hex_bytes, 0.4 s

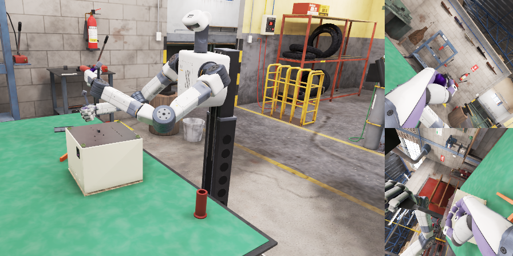R -457 434 1487, 80 -30 -52, -53 7 -85, 0, tips 18 40 106, 19 52 109, 7 43 68, -10 41 61, -21 40 55. L -448 256 1551, 23 -9 97, 97 11 -22, 0, tips 36 -63 103, 20 -37 69, 6 -36 69, -9 -32 64, -22 -30 62. Base. Camera 655, 2 32 95, 100 -5 0

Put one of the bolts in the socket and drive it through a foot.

7A27AA5A263F5D26CCFFF8008008008008008008008008008008008008008008008478C860E9997D4824FFF800800800800800800800800800800800800800800800800800800
